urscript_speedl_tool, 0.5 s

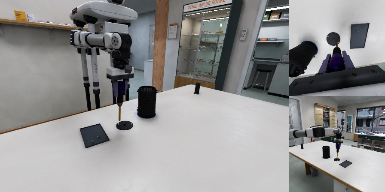R -106 200 590, -6 100 7, -75 0 -66, 35. Base. Camera 377, 1 34 94, 100 -3 0

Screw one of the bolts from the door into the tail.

speedl(in_tool([0.004, 0.015, 0.014, 0.00, 0.00, 0.00]), a=5)
rq_move(254)
set_base([0.000, 0.000, 0.000])
